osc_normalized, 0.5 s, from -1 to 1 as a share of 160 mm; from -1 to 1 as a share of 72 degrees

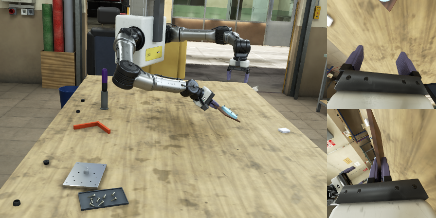R 540 -192 137, 63 59 -51, -46 -25 -85, 6. L 590 4 242, 0 -1 -100, -100 3 0, 83. Base. Camera 998 -1805 633, -40 87 -31, 90 43 6

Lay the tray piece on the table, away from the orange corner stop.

[0.058, 0.639, -0.045, 0.178, -0.259, 0.141, 1.00, 0.000, 0.000, 0.000, 0.000, 0.000, 0.000, -0.77, 0.000, 0.000, 0.000]
